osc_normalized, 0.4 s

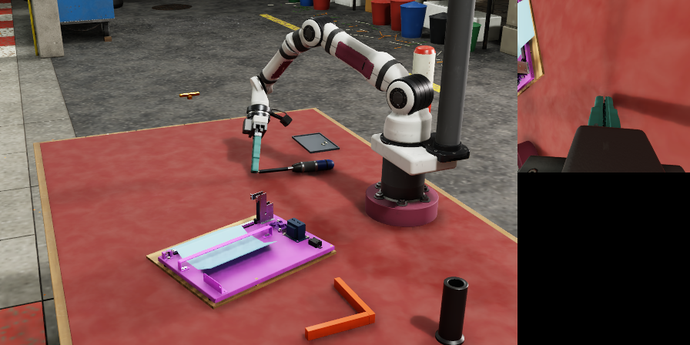R 253 -332 784, 29 55 -78, -9 -80 -60, 2. Camera 795 1218 1456, -31 -87 -38, -94 34 -2

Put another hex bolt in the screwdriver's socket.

[-0.011, -0.014, -0.013, 0.372, -0.052, 0.004, 1.00]
